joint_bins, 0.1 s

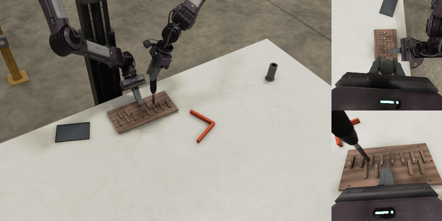R joints 49 5 -132 82 0 -76 -46, 359 9 36, 71 -3 -70, -4 -100 0, 0. L joints 47 41 -66 103 -72 -13 38, 401 53 219, -7 -43 -90, -99 16 0, 34. Torso joints 891. Base. Camera 1350 -427 1148, -59 34 -74, 50 86 0

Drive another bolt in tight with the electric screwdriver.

128 128 128 128 128 128 128 0 127 128 128 127 129 128 127 0 128 128 128 128
